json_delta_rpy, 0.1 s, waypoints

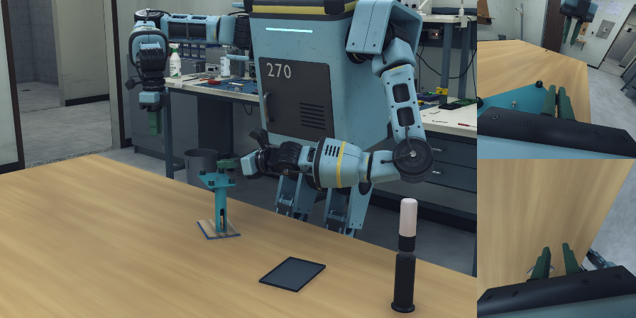R 366 -289 231, 0 0 -100, -86 -50 0, 24. L 322 -49 166, 26 -95 -20, -96 -27 2, 6. Base. Camera 1469 1200 650, -67 -69 -27, -72 70 -1

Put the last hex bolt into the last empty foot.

{"right": {"position": {"x": 0.3, "y": 0.6, "z": 0.0}}, "left": {"position": {"x": 1.9, "y": 2.4, "z": -0.1}, "rotation": {"roll": 0.0, "pitch": -0.1, "yaw": -0.5}, "grip": 0.00}, "base": {"forward": 0.5, "left": -0.6, "turn_left": 0.0}}
